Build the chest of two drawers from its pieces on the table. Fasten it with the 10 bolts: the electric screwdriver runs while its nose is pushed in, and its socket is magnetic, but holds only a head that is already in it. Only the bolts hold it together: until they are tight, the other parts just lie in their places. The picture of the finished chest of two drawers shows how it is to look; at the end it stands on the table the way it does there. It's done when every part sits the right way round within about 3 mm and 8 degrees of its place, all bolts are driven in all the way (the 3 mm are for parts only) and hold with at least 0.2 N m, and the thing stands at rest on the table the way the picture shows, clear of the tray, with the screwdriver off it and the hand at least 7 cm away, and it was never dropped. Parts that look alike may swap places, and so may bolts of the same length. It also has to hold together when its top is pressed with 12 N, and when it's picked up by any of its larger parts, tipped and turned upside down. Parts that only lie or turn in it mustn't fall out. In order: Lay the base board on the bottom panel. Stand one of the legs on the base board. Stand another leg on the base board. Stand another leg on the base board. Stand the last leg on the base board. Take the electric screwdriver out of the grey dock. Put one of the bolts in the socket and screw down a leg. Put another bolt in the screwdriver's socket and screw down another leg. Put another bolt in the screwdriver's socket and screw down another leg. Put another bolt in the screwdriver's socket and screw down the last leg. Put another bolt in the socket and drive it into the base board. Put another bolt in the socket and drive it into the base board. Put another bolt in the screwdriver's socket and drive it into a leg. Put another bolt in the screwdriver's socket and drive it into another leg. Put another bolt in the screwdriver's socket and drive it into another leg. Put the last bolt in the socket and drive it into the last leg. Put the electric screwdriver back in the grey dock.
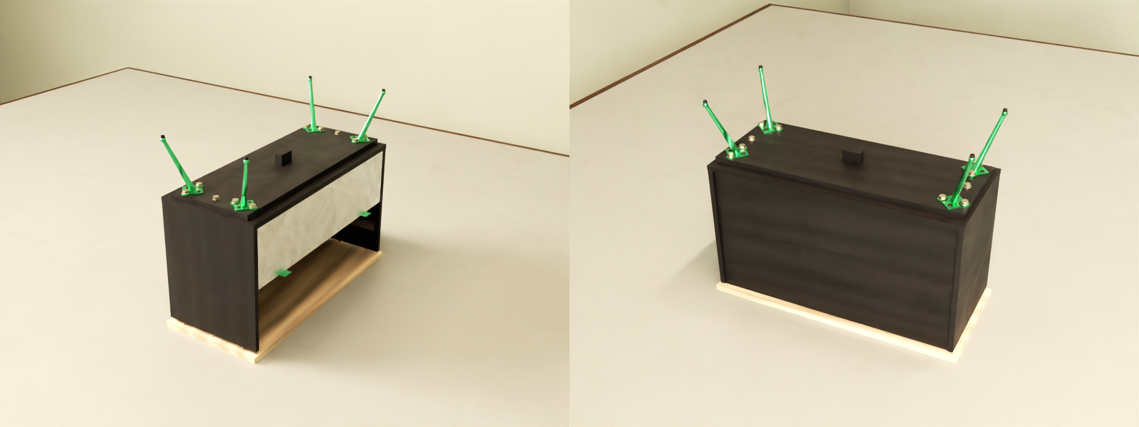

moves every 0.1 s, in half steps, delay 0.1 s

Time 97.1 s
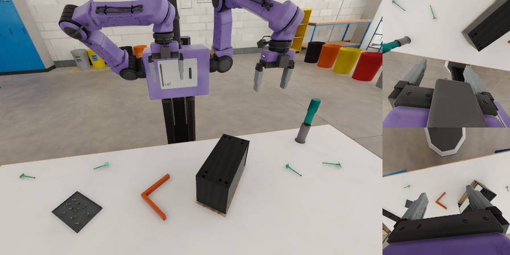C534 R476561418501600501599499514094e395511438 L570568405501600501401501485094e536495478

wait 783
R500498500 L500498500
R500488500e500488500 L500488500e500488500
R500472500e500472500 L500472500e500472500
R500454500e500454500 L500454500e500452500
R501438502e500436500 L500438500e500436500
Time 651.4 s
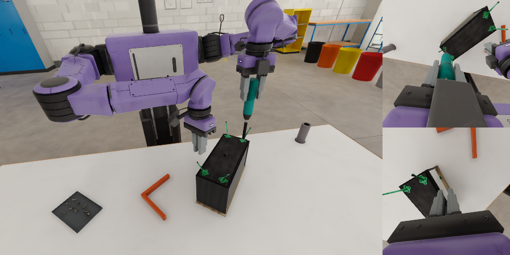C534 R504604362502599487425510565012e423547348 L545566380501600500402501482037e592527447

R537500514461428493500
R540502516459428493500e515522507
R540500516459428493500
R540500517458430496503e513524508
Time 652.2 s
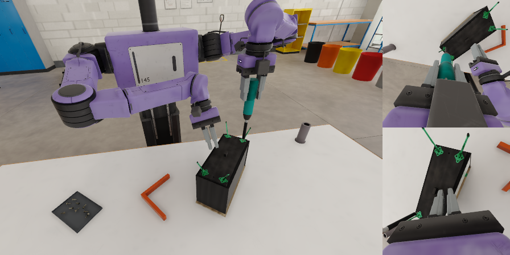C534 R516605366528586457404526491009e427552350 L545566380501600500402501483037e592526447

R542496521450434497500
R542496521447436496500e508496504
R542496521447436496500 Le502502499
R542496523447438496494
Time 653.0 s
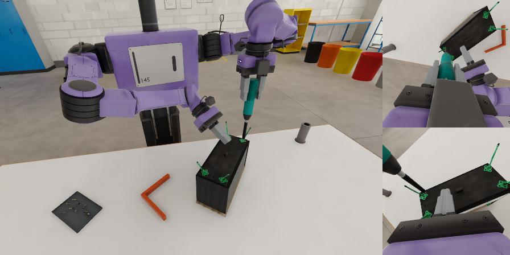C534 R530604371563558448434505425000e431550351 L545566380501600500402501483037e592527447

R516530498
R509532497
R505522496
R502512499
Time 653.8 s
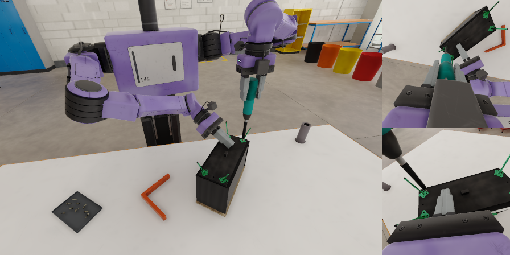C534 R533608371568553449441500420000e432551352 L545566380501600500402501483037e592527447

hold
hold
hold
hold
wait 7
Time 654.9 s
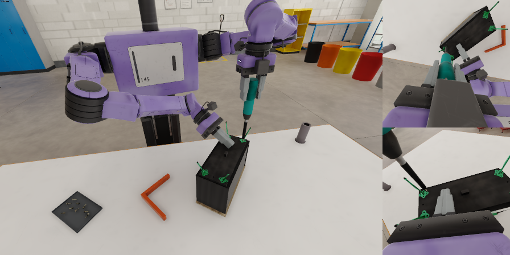C534 R533608371568553449441500419000e432551352 L545566380501600500402501483037e592527447

hold
hold
hold
hold
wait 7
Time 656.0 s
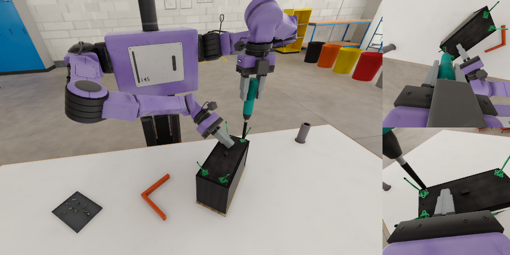C534 R533608371568553449441500419000e432551352 L545566380501600500402501483037e592527447

hold
hold
hold
hold
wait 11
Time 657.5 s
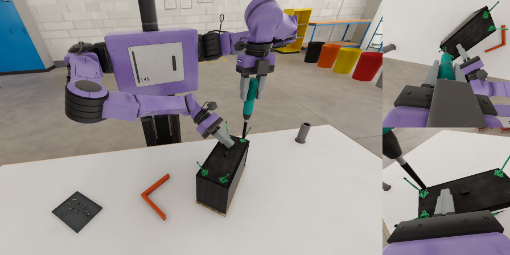C534 R533608371568553449441500419000e432551352 L545566380501600500402501483037e592527447

hold
hold
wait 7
L499502504
L500506506
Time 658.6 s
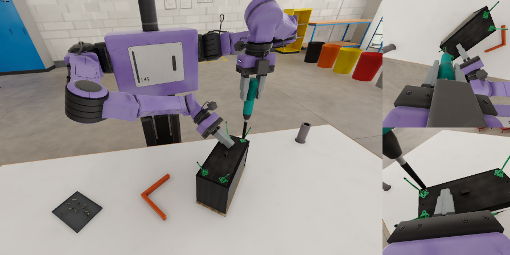C534 R533608371568553449441500419000e432551352 L545566380501600500402501483037e592527447

L498510507
L499510503
hold
hold
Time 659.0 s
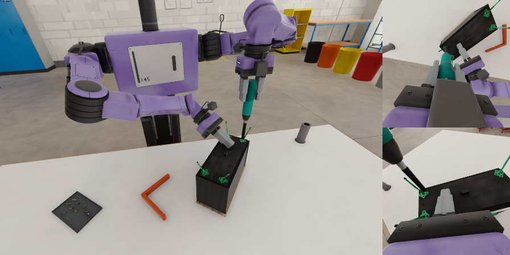C534 R533608371568553449441500419000e432551352 L544567381501600500402501483037e592528448

L500500500
L501498502
L499498503
L498498501
L499500498
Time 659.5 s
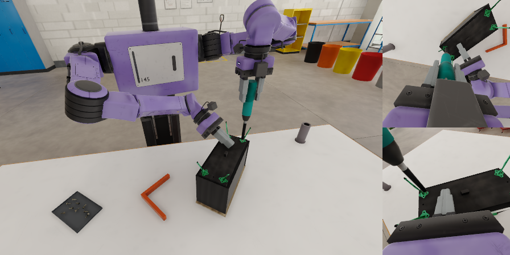C534 R533608371568553449441500419000e432551352 L544567381501600500402501483037e592528448

hold
L502500499
hold
L500500500
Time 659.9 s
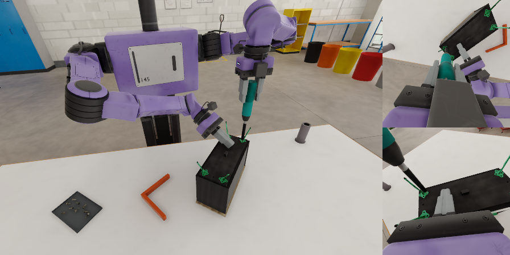C534 R533608371568553449441500419000e432551352 L544568381501600500402501482037e592528448

hold
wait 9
L499500498
L499504498
L499508498
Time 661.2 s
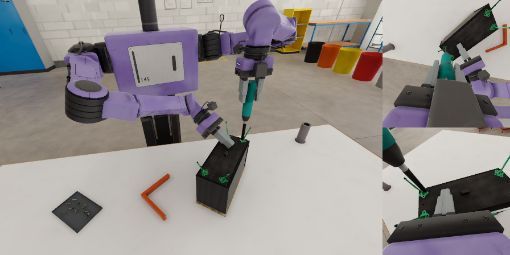C534 R533608371568553449441500419000e432551352 L544568381501600500402501483037e592528448

L500510500
L500512500
L500512500
L500514500
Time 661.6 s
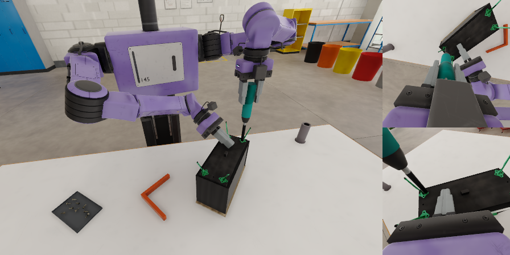C534 R533608371568553449441500419000e432551352 L544569381501600500402501482037e592528448

L502516499
L502514499
L501512497
L501512497
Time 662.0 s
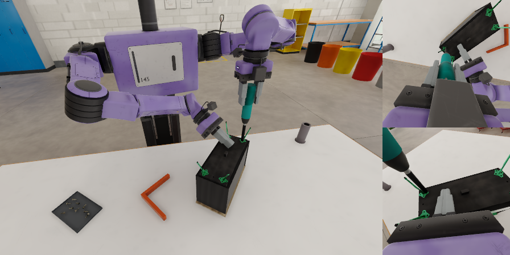C534 R533608372568553449441500419000e432551352 L544570381501600499402501483037e592529448

hold
L502512499
L500512500
hold
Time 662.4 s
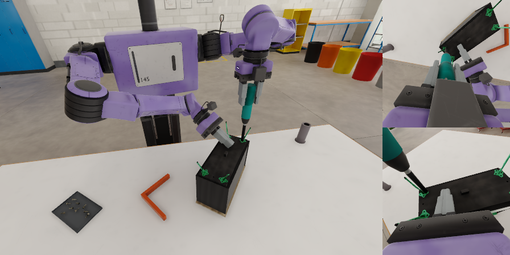C534 R533608372568553449441500419000e432551352 L544570381502600500402502483037e592529448

L500512500501500502500
hold
hold
hold
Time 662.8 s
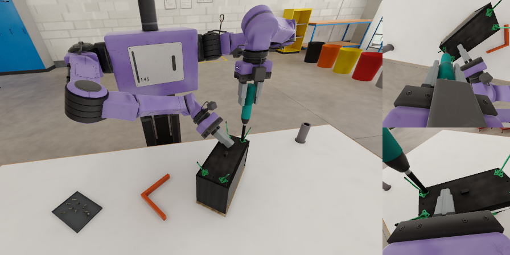C534 R533608372568553449441500419000e432551352 L544571381502600499402502482037e592529449

L499512498
hold
L499512498
hold
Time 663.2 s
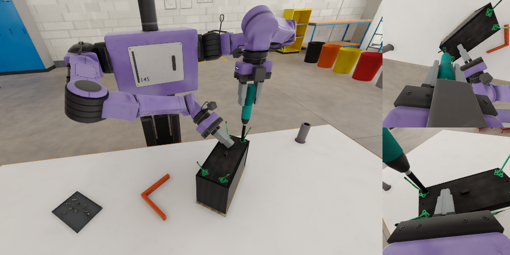C534 R533608372568553449441500419000e432551352 L544571381502600499402502482037e592529448

hold
L502514499
hold
hold
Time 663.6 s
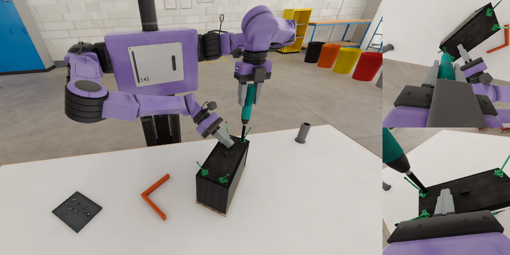C534 R533608372568553449441500419000e432551352 L544571381502600499402502482037e592529448

hold
L499514498
hold
hold
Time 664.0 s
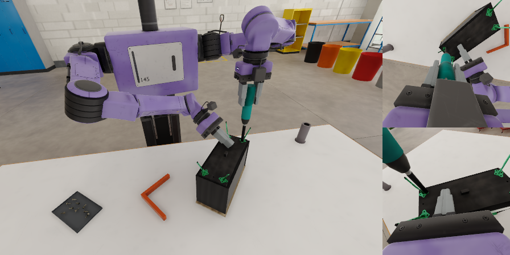C534 R533608372568553449441500419000e432551352 L544571381502600499402501482037e592529449

L501514497
hold
hold
hold
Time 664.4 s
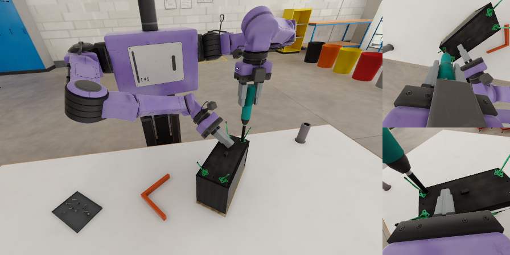C534 R533608372568553449441500419000e432551352 L544571381502600499402502482037e592529448

hold
hold
hold
hold
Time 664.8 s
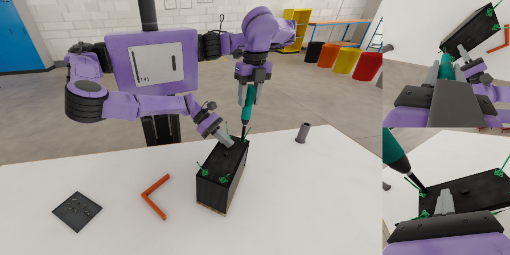C534 R533608372568553449441500419000e432551352 L544571381502600500402501482037e592529448

hold
hold
L499510498
hold
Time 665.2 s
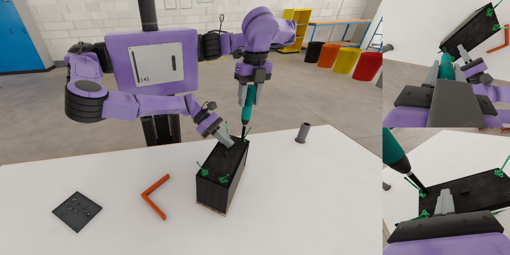C534 R533608372568553449441500419000e432551352 L544572381502600500402501482037e592529448

hold
hold
L500500500
L500488500
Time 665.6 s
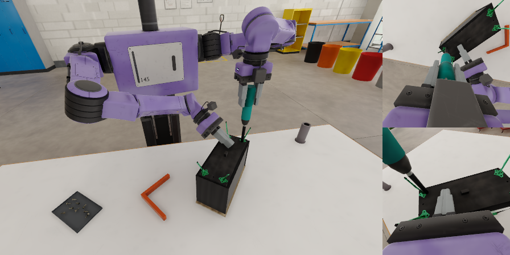C534 R533608372568553449441500419000e432551352 L544572381502600500402502482036e592529448

L500478500
L499472498
L501464496
L502462493
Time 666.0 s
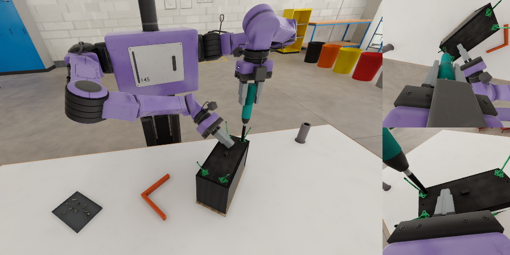C534 R533608371568553450441500419000e432551352 L544569381501600500402501483036e592528448

L504472492
hold
hold
L501496497
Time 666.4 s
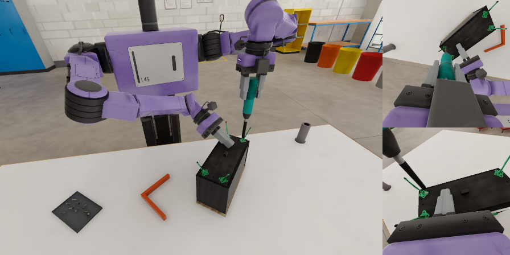C534 R533608371568553449441500419000e432551352 L544565380501600500402501482036e592526448

hold
hold
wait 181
R499494498
R499470498e494486496
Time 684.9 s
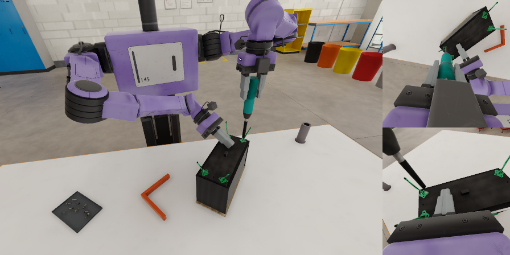C534 R533608371568553449441500419000e432550352 L545565380501600500402501483036e592526447

R478462491503506508500 L500498500e500508500
R440472481506516517500
R399500473512526528500
R368522463517534536500e441482479
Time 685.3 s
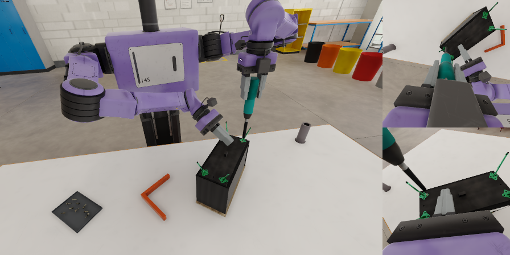C534 R530604370565556449439499421000e430549351 L545565380501600500402501483036e592527447

R352534460521538539500
R346540462524540542500e430486483
R345540466526540542500 Le500500500
R344540467528538541500
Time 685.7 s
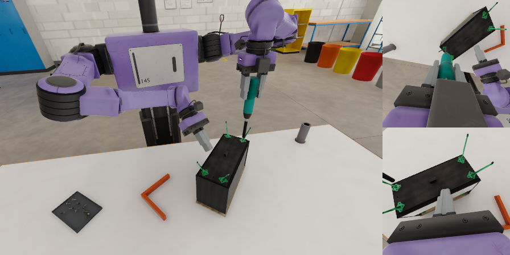C534 R509608365543571445426493433000e420546347 L545565380501600500402501483036e592527447

R342542470531538538500
R345540471534536535500e402486495
R346540475537536531500
R348538474538536529500e384496508
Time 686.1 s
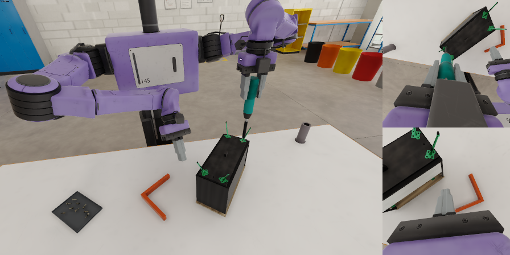C534 R485614360517586452416487447000e407544346 L545565380501600500402501483036e592527447

R348538474539536526500
R348536474540536522500e370504528
R351536475541534519500
R351534475541534515500
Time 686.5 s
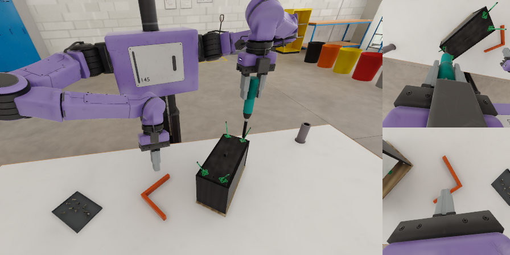C534 R462620356497595469410484460000e388543347 L545565380501600500402501482036e592526447

R353532474544534510500e367506561
R355532474543534506500
R356534473543534502514
R361534474542534498507
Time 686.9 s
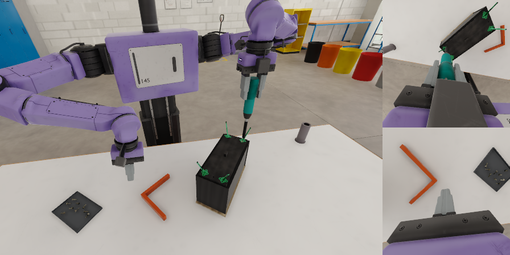C534 R439626351488599492405486473000e367544356 L545565380501600500402501483036e592527447

R361534474538534495512
R363532475537534491500
R368530475535534490509
R373530478532532488500
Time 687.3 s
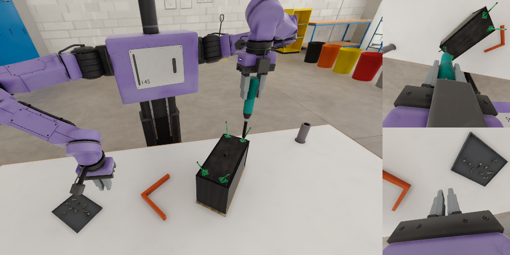C534 R418631347491598516401493489012e351545369 L545565380501600500402501483036e592527447

R396538482526526489500
R429548487516518492500
R462548495509510497500
hold
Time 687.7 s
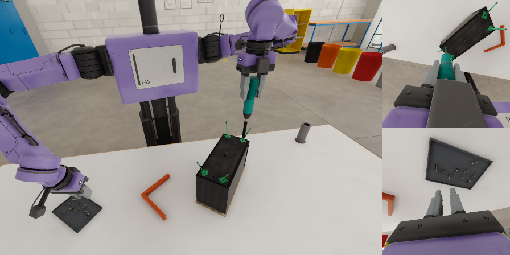C534 R401637344501595532400500503021e345545377 L545565380501600500402501483036e592527447

R496516499
hold
hold
hold
